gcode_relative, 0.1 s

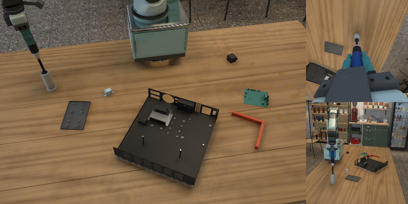R 141 -521 278, -1 1 -100, -96 -28 0, 32. Camera 1050 -163 892, -64 8 -76, 15 99 -2

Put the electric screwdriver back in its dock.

G91 G1 X0.0 Y-0.1 Z-9.7 A0.0 B0.0 C0.0 S0.1
